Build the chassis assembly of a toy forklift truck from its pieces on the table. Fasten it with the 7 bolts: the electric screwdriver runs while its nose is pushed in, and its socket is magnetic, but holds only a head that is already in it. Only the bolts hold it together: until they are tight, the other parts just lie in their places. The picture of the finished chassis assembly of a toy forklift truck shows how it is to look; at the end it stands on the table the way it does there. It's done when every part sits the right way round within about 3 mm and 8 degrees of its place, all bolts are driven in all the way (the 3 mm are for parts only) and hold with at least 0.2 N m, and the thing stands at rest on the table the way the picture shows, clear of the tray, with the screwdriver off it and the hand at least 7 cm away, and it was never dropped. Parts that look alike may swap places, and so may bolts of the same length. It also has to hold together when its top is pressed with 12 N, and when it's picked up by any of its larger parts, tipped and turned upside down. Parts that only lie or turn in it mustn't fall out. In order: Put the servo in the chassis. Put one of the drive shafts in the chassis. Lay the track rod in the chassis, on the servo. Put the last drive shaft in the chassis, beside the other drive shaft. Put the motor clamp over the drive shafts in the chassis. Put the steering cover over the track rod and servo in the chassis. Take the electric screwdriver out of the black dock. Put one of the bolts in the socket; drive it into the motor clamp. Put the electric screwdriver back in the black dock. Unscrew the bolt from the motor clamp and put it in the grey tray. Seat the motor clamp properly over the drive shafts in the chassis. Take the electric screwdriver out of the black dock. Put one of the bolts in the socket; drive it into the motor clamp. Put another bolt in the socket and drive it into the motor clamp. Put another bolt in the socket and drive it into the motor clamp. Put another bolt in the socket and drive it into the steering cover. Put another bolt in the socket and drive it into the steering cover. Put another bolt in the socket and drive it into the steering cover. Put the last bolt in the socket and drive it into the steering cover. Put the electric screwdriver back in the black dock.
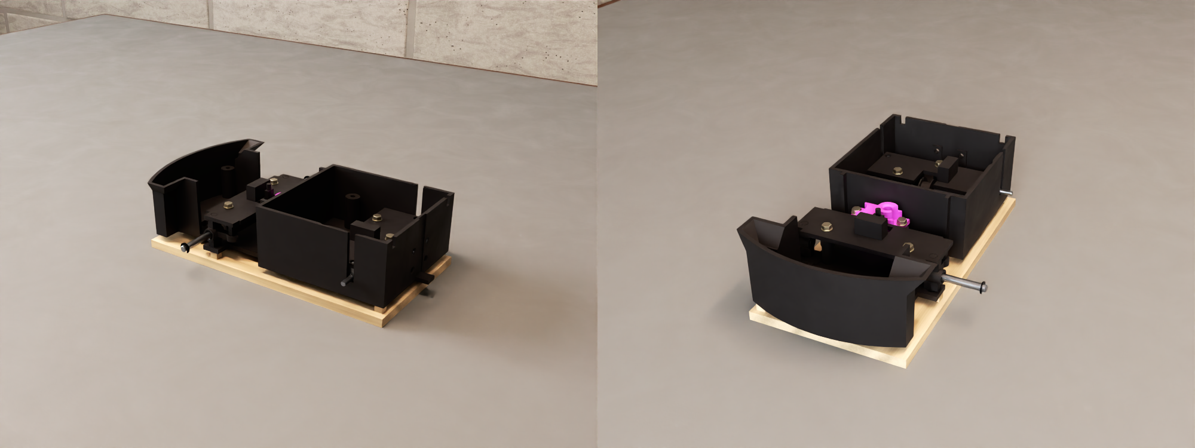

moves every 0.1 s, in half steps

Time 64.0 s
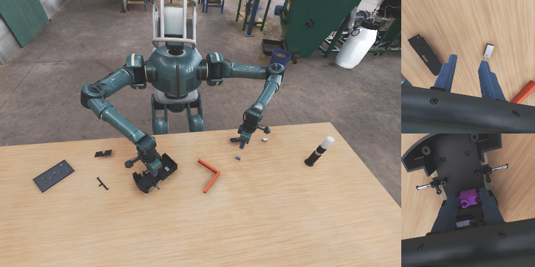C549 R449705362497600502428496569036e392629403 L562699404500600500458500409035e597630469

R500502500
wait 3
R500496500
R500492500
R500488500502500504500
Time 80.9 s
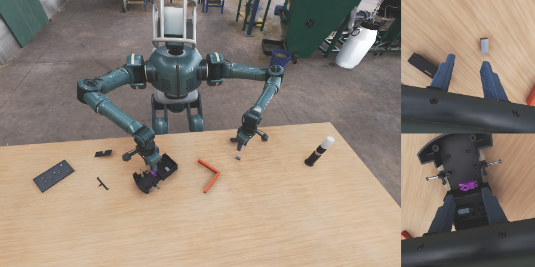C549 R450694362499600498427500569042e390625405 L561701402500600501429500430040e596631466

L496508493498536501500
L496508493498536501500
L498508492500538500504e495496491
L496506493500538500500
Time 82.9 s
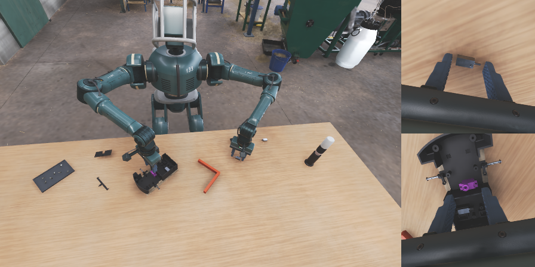C549 R450695362499600498427500569042e390625405 L557715395499600500409499542049e592636457

hold
hold
hold
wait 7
L500502500
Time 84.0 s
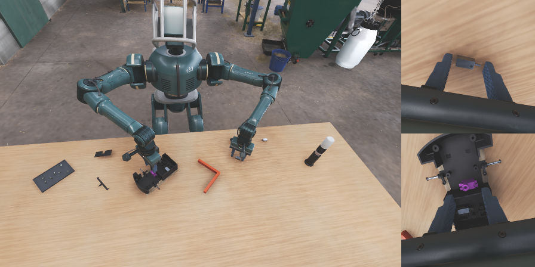C549 R450694362499600498427500569042e390625405 L557715395499600500409499542049e592636457

L499504498
hold
L497502499
hold
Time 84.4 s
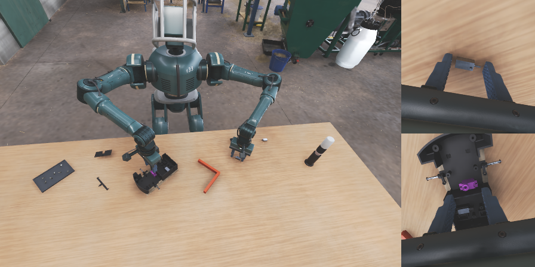C549 R450694362499600498427500569042e390625405 L557716394499600500409499542049e592637456

hold
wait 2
L500500500500502500495
hold
L500500500500500500495
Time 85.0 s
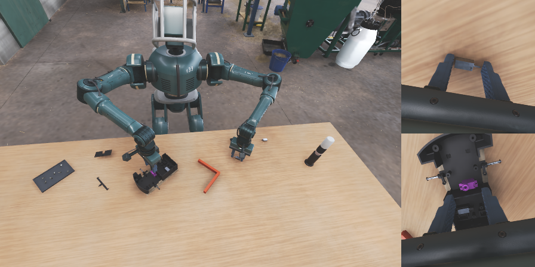C549 R450695362499600498427500569042e390625405 L557716394499600500410499543044e592637456

hold
L500500500500500500495
hold
hold
hold
L500500500500500500495
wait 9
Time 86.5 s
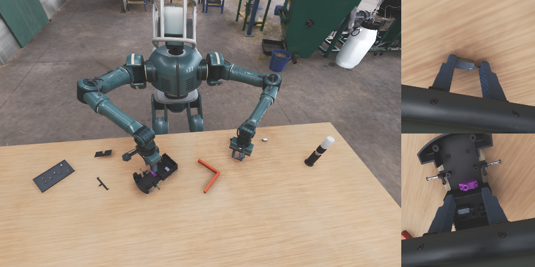C549 R450695362499600498427500569042e390625405 L557716394499600500410499543037e592637456

R500500500500492500500
R500500500500470500500
R500500500501444502500
R498500501501420502500
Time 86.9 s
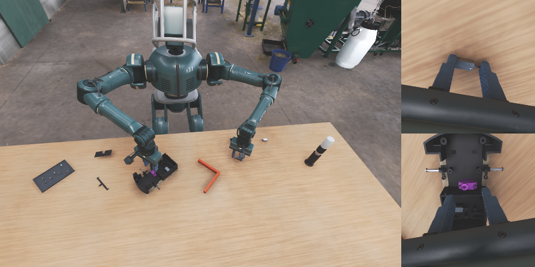C549 R450695362498600498410499544042e390625405 L557716394499600500410499543037e592637456

R500500500501406502500
R498500501503400501500
R500500500503398501500e498506501
R499500498501398502500
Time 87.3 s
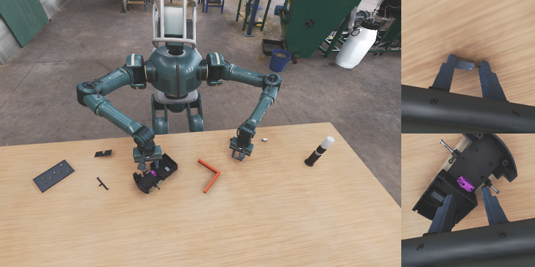C549 R449695362499600499402499481042e389628405 L557716394499600500410499543037e592637456

R502498499501398502500
R500500500501398502500
R500500500501398502500
R501500502503400501500
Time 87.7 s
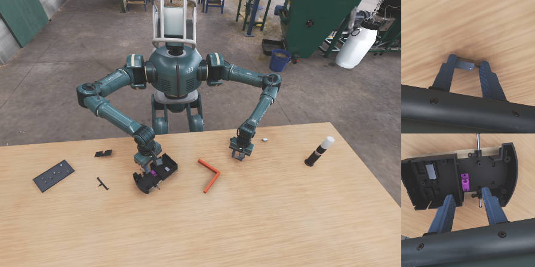C549 R450694362499600498450498413042e388630405 L557716394499600500410499543037e592637456

R500500500503398501500e499502498
R499500498501398502500
R500500500501398502500 L500496500
R500502500503398501500 L500482500
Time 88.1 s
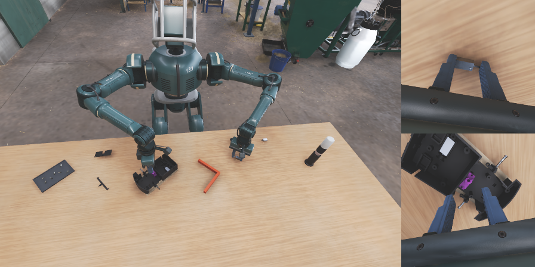C549 R450694362499600499524499403042e388631404 L557715394499600500410499543037e592636456

R500500500503398501500 L495464498
R500500500501400502500 L485448497
R500500500501400502500 L467444497500502500500
R498500501501398502500e498500501 L436460490500506500500
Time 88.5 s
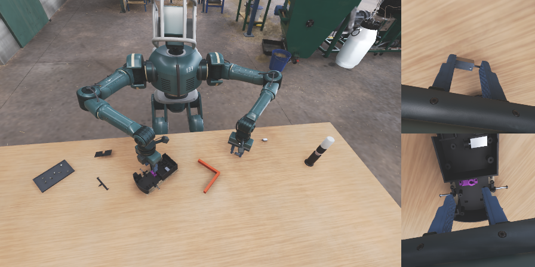C549 R450694362499600499579500438042e388633404 L554705394499600500410499543037e592633456

R500500500501402502500 L410482488502508499500e463480450
R500500500501418502500 L401490486500510500500
R497500504503440501500 L401490488500510500500
R491496514502460499500 L400490489501508502500
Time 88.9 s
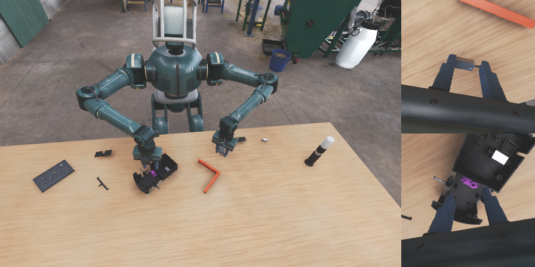C549 R449694363499600499600501498042e387633404 L531702391500600501413500550037e582630445

R486492525500474500500 L399490487500508500500
R478488541500476500500 L399490487498510501500e437488447
R470484551500470500500 L400490489498510501500
R466482556502468499500 L404488489500508500500
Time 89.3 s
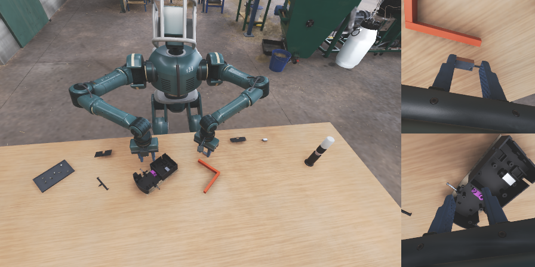C549 R444691372499600498598501519042e379632408 L509700388500600500417500556037e569627433

R467482558503468501500 L404490489500508500500
R468484559503466501500 L402492490501508502500
R468484559502466499500 L403494491499510503500
R465484559502466499500 L405494491498510501500
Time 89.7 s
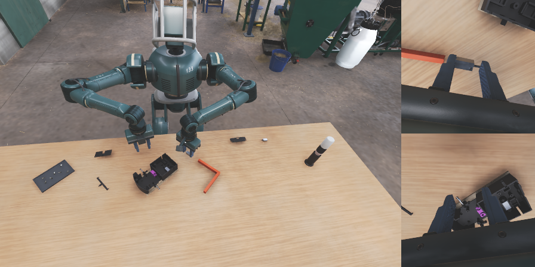C549 R437688385500600499590500543042e369632414 L488698386499600501421499561037e553628425

R462484558503466501500 L404494489500510500500
R464486557503468501500e458494535 L401494488500508500500
R467486558500468500500 L402494490498508501500
R469484557500468500500 L411500490498508501500
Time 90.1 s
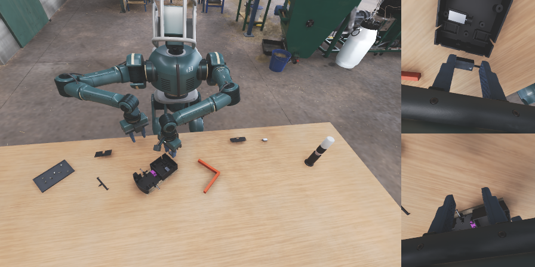C549 R430685396500600499579500562042e359631422 L469697384500600501424499566037e534629420

R470484551503470501500 L427510490500508500500
R475488540503476501500 L461522493
R484492526502484499500 L489526497
R493496513 L501516497
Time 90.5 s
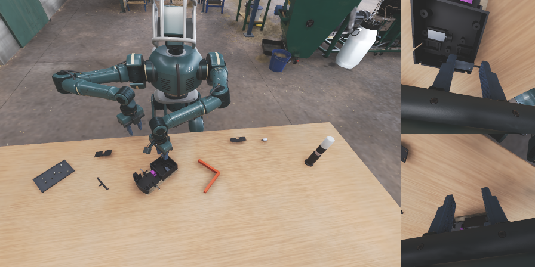C549 R425682405500600500566500575042e353632428 L459701383500600501427499568037e524633419

R497498504501498502500
R500500500
R502500499500500500500
hold
hold
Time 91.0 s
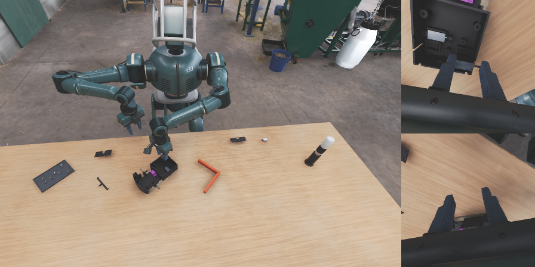C549 R424682405500600500565500576042e353632428 L459701383500600501427499568037e524633419

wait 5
L501500497497500499500
hold
L501500497
hold
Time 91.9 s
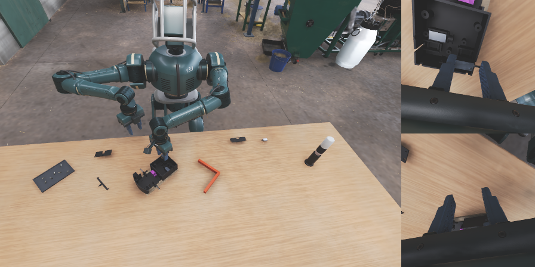C549 R424682405500600500565500576042e353632428 L460701382500600500427500568037e524633419

hold
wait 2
L498502501
L498506501
L500508500
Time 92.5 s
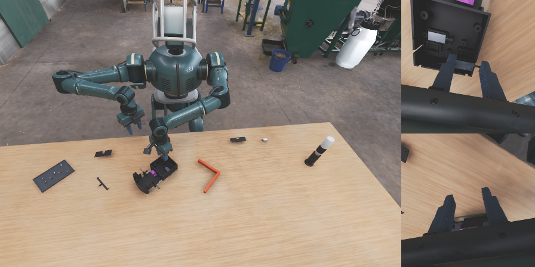C549 R424682405500600500565500576042e353632428 L459702382500600500427500568037e524633419

L500508500
L500508500
L500510500
L500510500
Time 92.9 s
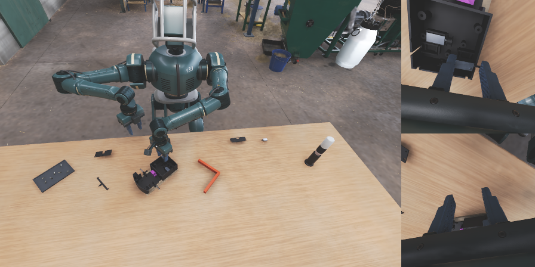C549 R424682405500600500565500576042e353632428 L459704382500600500427500568037e523634419

L499508498
L499508498
L498510501
L498510501
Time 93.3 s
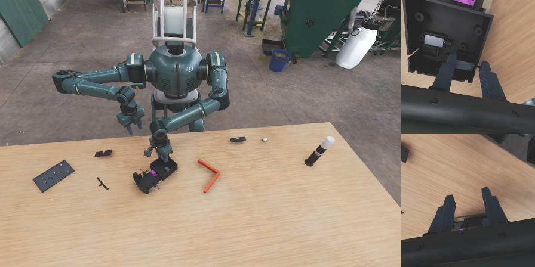C549 R424682405500600500565500576042e353632428 L459706382500600500427500568037e523636418

L498510501
L500510500
L501510502
hold
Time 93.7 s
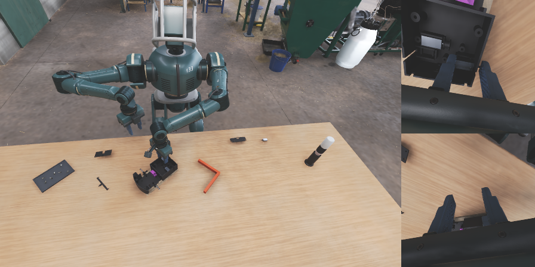C549 R424682405500600500565500576042e353632428 L459708383500600500427500568037e523637418

hold
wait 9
L502502499
L502504499
L500506500
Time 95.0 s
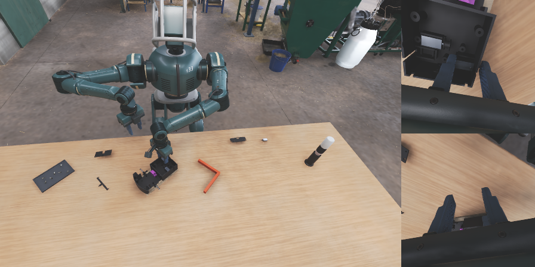C549 R424682405500600500565500576042e353632428 L459709382500600500427500568037e523637418

hold
L501504502
L500506500
L500506500
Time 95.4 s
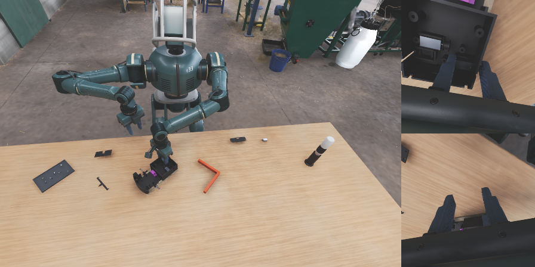C549 R424682405500600500565500576042e353632428 L459710383500600500427500568037e523638418

hold
L500500500
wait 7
L498500501
hold
hold
hold
hold
hold
L501500502500500500514
L501500502500500500505
L500500500
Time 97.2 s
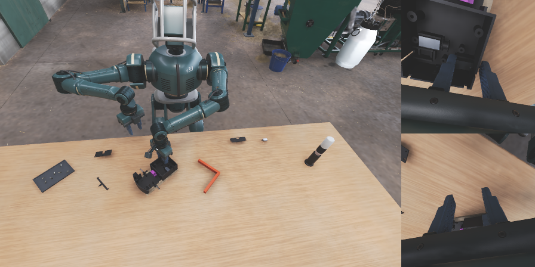C549 R424682405500600500565500576042e353632428 L459710383500600499427500568037e523637418

hold
hold
hold
hold
L500492500
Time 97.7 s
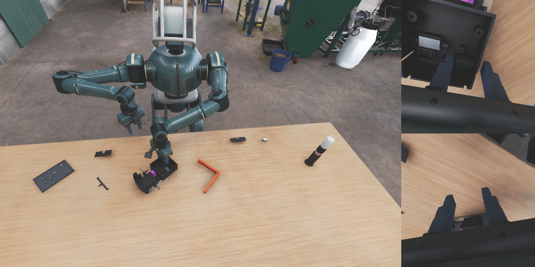C549 R424682405500600500565500576042e353632428 L459710383500600500427500568042e523638418

L500484500
L499472498
L499462498
L500452500
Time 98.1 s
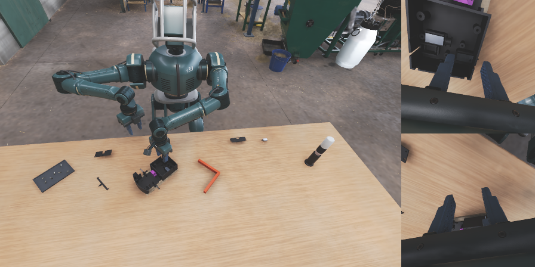C549 R424682405500600500565500576042e353632428 L459703383500600500427500568042e523635419

L501448502
L502456499
L500468500
L500484500
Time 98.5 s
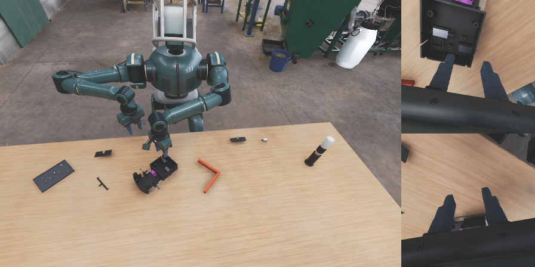C549 R424682405500600500565500576042e353632428 L459694383500600499427500568042e524630419

hold
hold
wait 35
R500500500500500500505
R495502491500508500500
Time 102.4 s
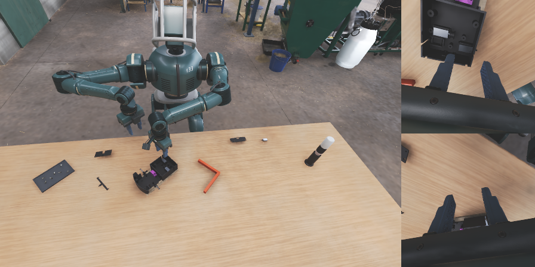C549 R424682405500600500565500576045e353632428 L459694383500600500427500568042e524630419

R486508478500518500508
R480512465500526500500
R476512458500534500507
R474512455500536500500
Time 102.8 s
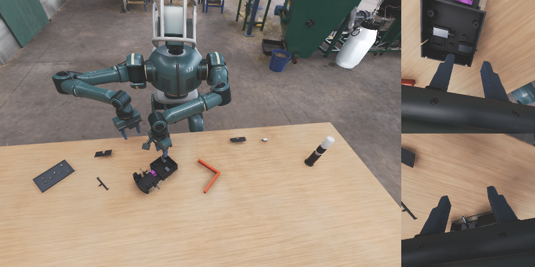C549 R421684399500600500578500562060e352634429 L459694383500600500427500568042e524630419

R473514456500536500507
R473514456500536500500
R473514456498538501507
R474512455498538501500
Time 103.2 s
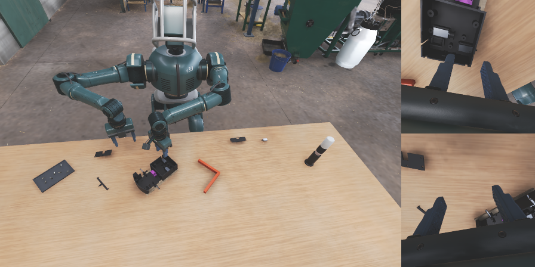C549 R415687389500600501592500538074e352635430 L459694383500600500427500568042e524630419

R473512453500536500507
R473514456500536500500
R473514457498536501506e503498496
R473514457498536501500
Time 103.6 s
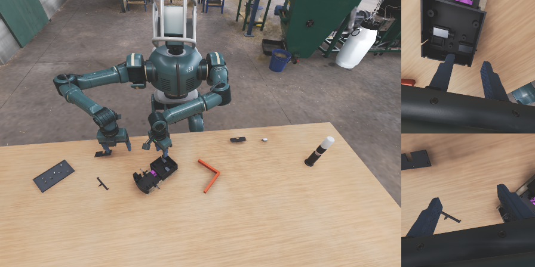C549 R409690379500600501599500511088e352636429 L459694383500600500427500568042e524629419

R473514456500536500507 L500500500
R473516456500538500500
R473514457500536500507
R473512457498536501500
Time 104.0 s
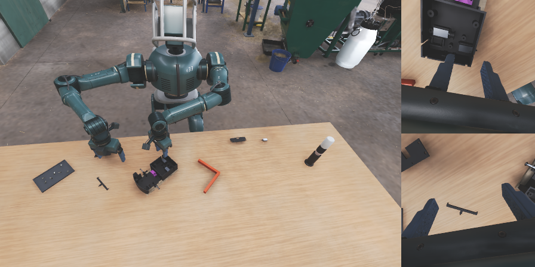C549 R403693370500600501599500484102e354637426 L459694383500600500427500568042e524629419

R474514455498536501506
R474514455500536500500
R473512456500536500500
R473514457498536501500
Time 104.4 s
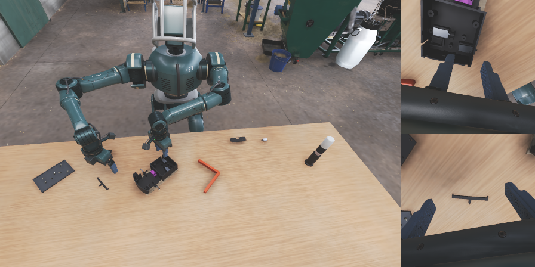C549 R398696361500600501592500460108e357638423 L459694383500600500427500568042e524629419

R475516457498536501500
R477512460498532501500
R480508465499528498500
R486504478499518498500
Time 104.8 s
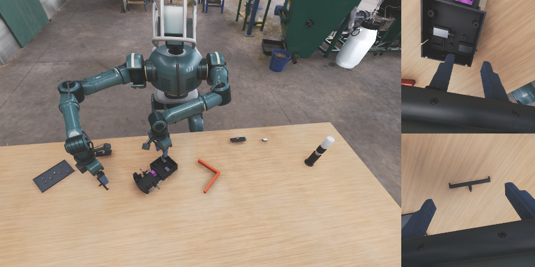C549 R392699352501600500577500436108e360639420 L459694383500600500427500568042e524629419

R495502491
hold
hold
hold
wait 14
